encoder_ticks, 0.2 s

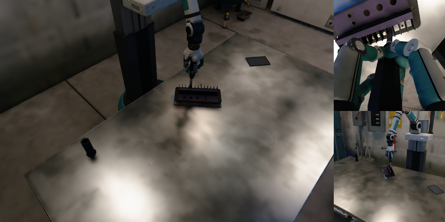R joints 16 42 108 2 29 -162, 542 -132 190, 1 2 -100, -81 58 0, 21, tips 0 -19 143, 10 -14 141, 17 0 139, 9 18 138, -21 16 139. Torso joints 832. Base. Camera 1103 -917 973, -45 46 -76, 73 69 -1
2229,2528,3281,2075,2379,203,21,0,-19,143,10,-14,141,17,0,139,9,18,138,-21,16,139,832,0,0,2048

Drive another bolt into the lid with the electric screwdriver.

2232,2533,3287,2086,2375,191,6,2,8,123,-17,9,112,-12,-10,119,0,-13,124,17,-13,117,832,0,0,2048
